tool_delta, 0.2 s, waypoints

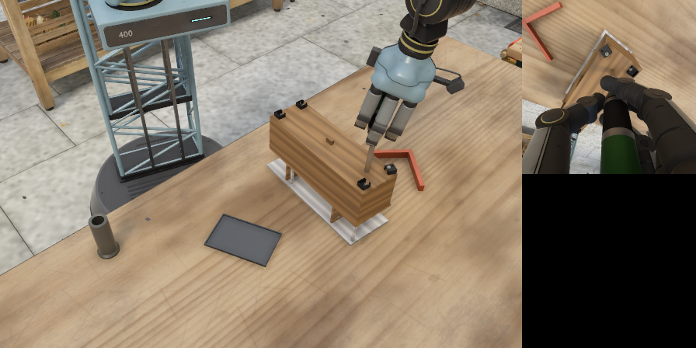R 222 600 734, -18 98 6, -36 -1 -93, 24, tips 0 -16 176, 30 -4 174, 0 32 179, -30 -4 174. Base. Camera 1638, 0 71 71, 100 0 0

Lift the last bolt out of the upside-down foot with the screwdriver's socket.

R500500502500500500485t500513495i500500499m500476492r500500500 B500500500
